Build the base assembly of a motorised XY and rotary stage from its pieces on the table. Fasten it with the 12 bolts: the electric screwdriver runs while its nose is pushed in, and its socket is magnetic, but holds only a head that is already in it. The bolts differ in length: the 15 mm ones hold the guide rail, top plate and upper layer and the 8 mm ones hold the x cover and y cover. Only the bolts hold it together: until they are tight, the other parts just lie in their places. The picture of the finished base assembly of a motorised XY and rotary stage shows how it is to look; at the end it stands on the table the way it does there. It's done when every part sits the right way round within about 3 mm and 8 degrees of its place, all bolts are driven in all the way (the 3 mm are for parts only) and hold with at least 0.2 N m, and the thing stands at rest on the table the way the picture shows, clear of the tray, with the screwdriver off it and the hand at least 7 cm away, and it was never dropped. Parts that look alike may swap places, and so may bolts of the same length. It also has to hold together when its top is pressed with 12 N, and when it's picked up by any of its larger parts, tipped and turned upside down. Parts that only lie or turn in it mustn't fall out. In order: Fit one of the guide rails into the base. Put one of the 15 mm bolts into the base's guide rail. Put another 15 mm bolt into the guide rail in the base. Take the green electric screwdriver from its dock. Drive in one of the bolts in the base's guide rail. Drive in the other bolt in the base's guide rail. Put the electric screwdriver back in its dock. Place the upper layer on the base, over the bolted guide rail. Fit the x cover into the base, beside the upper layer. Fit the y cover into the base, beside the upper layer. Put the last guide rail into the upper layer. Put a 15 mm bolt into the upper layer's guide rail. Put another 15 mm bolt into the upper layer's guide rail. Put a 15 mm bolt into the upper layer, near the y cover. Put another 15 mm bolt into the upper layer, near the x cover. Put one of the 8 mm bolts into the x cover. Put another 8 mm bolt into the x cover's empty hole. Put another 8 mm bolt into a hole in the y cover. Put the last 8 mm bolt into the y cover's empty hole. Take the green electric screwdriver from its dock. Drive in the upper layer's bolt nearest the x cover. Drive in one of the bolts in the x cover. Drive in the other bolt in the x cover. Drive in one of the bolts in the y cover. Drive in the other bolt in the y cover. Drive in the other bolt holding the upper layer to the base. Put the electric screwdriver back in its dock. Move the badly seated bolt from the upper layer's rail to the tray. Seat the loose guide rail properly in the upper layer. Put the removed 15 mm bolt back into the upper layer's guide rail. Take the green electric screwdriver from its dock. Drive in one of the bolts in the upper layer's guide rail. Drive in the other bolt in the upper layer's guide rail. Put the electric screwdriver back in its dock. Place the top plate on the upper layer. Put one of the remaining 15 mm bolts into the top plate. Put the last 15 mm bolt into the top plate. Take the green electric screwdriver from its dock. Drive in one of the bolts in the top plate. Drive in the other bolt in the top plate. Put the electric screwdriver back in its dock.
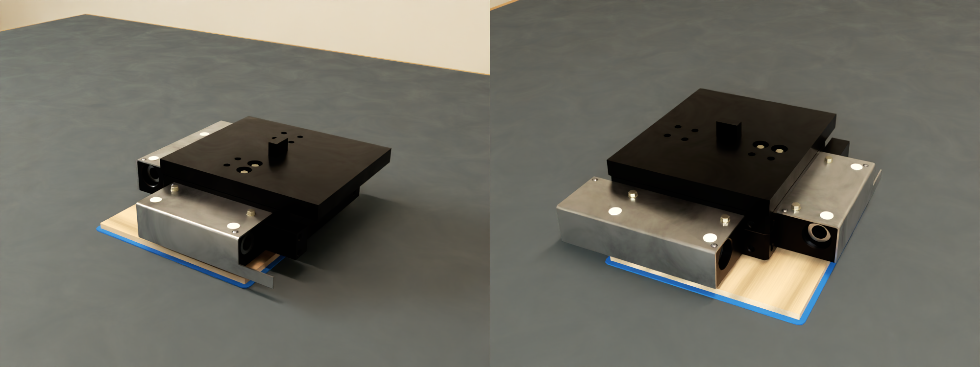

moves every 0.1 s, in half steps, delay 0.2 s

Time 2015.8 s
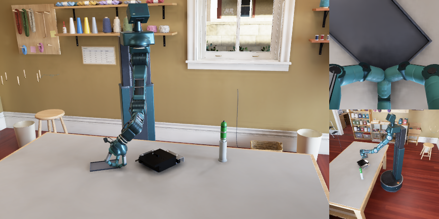C518 R430695618478597514588513546000t500491637i508505637m494504635e459635683

R504494495493500491500i493499495
R505496498490500486500i493499495m503499499
R504498499491500484500i493499495
R503500499493500485500i493499495
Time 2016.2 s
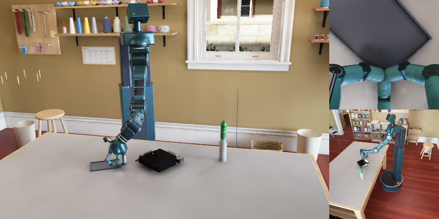C518 R431694617482598511588511546000t500491637i508505637m493504636e459636684

R503500497492500487500i493499496
R506500496490500486500i493499496
R505500498490500486500i493499496m502499498
R505502498494500487500i494499496
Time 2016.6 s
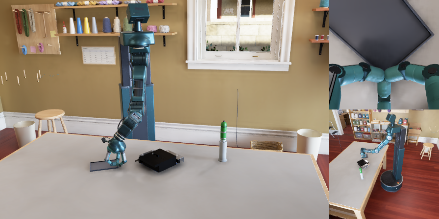C518 R432693616492600505589505546000t500491637i508505637m493504637e457638687

R505502498496500492500i494499497
R503502497i494499497
Ri494500497m504498497
Ri495500498
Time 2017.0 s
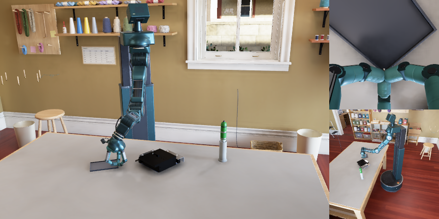C518 R433693616499600500589500546000t500492636i507504636m492505637e455640689

Ri495500498
Rt500502499i495500498
Ri495500498
Ri495500498m504498496
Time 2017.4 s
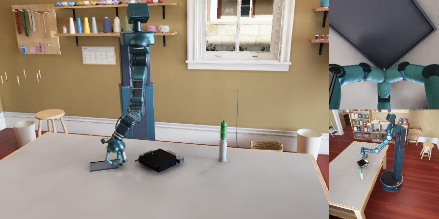C518 R433693615500600500589500545000t500492636i507504636m492505637e455640689

Ri495500498
Ri495500498m505498496
Ri495500498
Ri495500498
Ri495500498
Ri495500498m505497495
Ri496500498
Rt500501500i496500499m504498496
Ri497500499
Ri497500500m503498497
